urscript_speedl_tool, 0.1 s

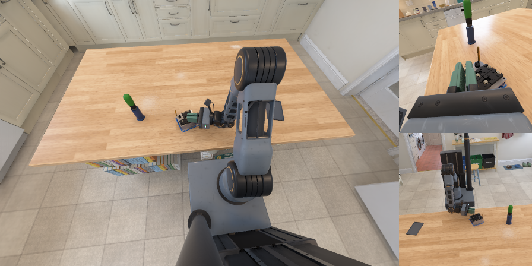R -49 564 389, -99 9 11, 11 0 99, 7. Base. Camera 654, 0 88 47, 100 0 0

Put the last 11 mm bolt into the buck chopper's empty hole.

speedl(in_tool([-0.012, -0.001, 0.006, 0.00, 0.00, 0.00]), a=5)
rq_move(255)
set_base([0.000, 0.000, 0.00])
